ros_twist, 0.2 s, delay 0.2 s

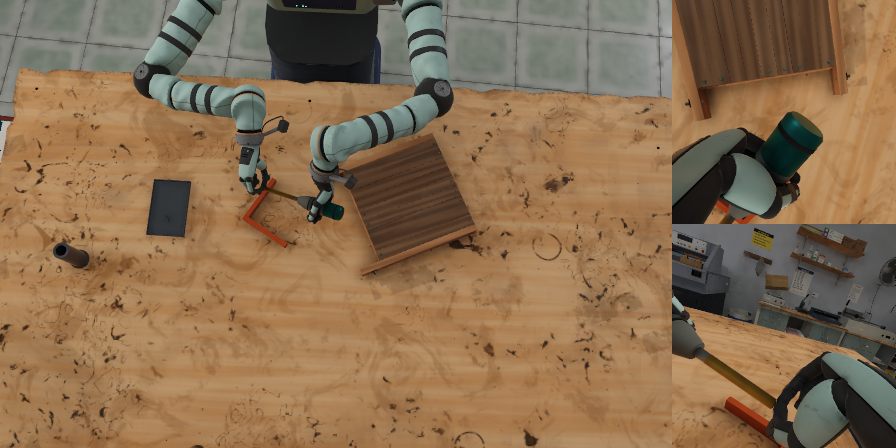R 653 -106 122, 39 36 -85, 87 -44 22, 0, tips 15 33 90, 16 44 92, 6 36 58. L 726 16 153, 83 -40 -38, 31 -24 92, 0, tips 12 -35 102, 19 -44 103, 4 -38 100. Base. Camera 1075 80 1466, -25 -1 -97, -5 100 1

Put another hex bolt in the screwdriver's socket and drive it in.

right_twist: {linear: {x: 0.001, y: 0.000, z: 0.004}, angular: {x: -0.10, y: 0.04, z: -0.03}}
right_gripper: {position: 0.000}
right_thumb: {thumb_x: -0.001, thumb_y: 0.006, thumb_z: -0.002}
right_index: {index_x: 0.000, index_y: 0.000, index_z: 0.000}
right_middle: {middle_x: 0.000, middle_y: 0.000, middle_z: 0.000}
left_twist: {linear: {x: 0.000, y: 0.000, z: 0.000}, angular: {x: 0.00, y: 0.00, z: 0.00}}
left_gripper: {position: 0.000}
left_thumb: {thumb_x: 0.000, thumb_y: 0.000, thumb_z: 0.000}
left_index: {index_x: 0.000, index_y: 0.000, index_z: 0.000}
left_middle: {middle_x: 0.000, middle_y: 0.000, middle_z: 0.000}
cmd_vel: {linear: {x: 0.000, y: 0.000}, angular: {z: 0.00}}
